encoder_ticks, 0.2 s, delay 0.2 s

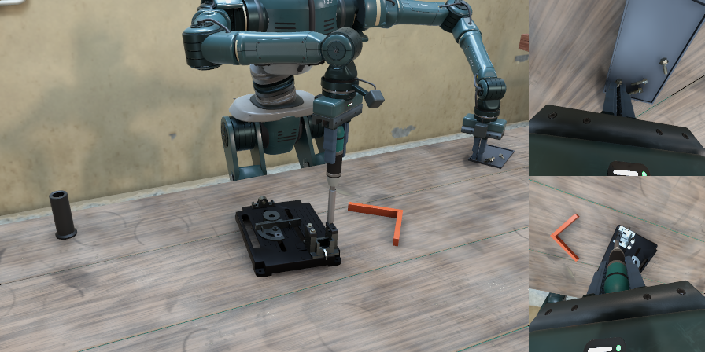R joints 91 25 -84 68 -92 95 12, 575 -158 240, 1 0 -100, 50 -87 1, 30. L joints 36 86 -69 100 -100 59 140, 330 484 15, 0 0 -100, 84 55 0, 4. Torso joints 396. Base. Camera 1364 -634 655, -82 34 -45, 38 92 0
3081,2334,1091,2816,999,3134,2188,30,2462,3021,1261,3185,905,2717,3637,4,396,0,0,2048

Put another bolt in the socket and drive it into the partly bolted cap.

3096,2333,1097,2823,1009,3154,2197,0,2478,3044,1281,3238,933,2733,3580,0,396,0,0,2048
